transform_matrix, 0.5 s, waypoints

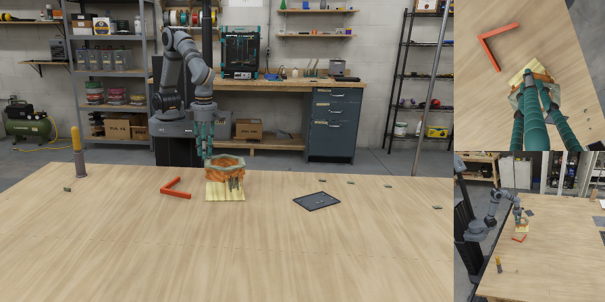R 444 224 145, 0 0 -100, -99 -12 0, 29. Base. Camera 1679 417 595, -94 -8 -33, -9 100 0
matrix: 0.116 -0.993 -0.002 0.444 -0.993 -0.116 -0.002 0.224 0.002 0.002 -1.000 0.145; gripper: 0.029
base: 0.000 0.000 0.000

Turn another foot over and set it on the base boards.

matrix: 0.105 -0.995 -0.002 0.461 -0.995 -0.105 0.001 0.200 -0.002 0.002 -1.000 0.175; gripper: 0.032
base: 0.000 -0.001 0.000
